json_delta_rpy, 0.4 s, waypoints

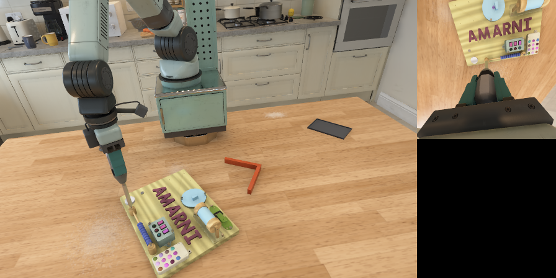R 417 -215 191, 0 0 -100, 91 42 0, 34. Camera 945 -31 575, -84 8 -54, 13 99 -7

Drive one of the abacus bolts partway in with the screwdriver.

{"arm": {"position": {"x": -0.8, "y": 0.7, "z": -2.4}, "rotation": {"roll": 0.0, "pitch": 0.3, "yaw": 0.0}, "grip": 0.01}}
